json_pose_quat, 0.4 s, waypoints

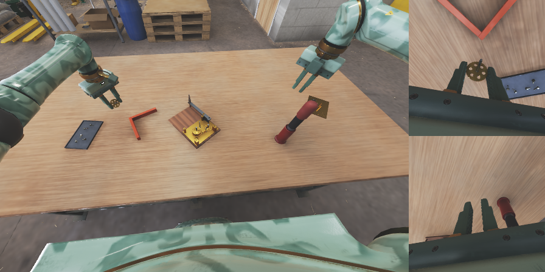R 574 -401 177, 3 7 -100, -77 -64 -6, 17. L 644 340 93, 1 0 -100, -80 60 -1, 36. Base. Camera 174 -6 510, 54 -5 -84, -9 -100 0
{"right": {"position": [0.574, -0.401, 0.177], "rotation": [0.036, -0.906, 0.423, 0.001], "gripper": 0.017}, "left": {"position": [0.644, 0.340, 0.093], "rotation": [0.002, -0.448, 0.894, -0.003], "gripper": 0.036}, "base": [0.000, 0.000, 0.000]}

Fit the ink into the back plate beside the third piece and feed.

{"right": {"position": [0.537, -0.263, 0.207], "rotation": [0.161, -0.833, 0.522, 0.091]}, "left": {"position": [0.596, 0.235, 0.132], "rotation": [-0.019, -0.536, 0.843, -0.029], "gripper": 0.026}}
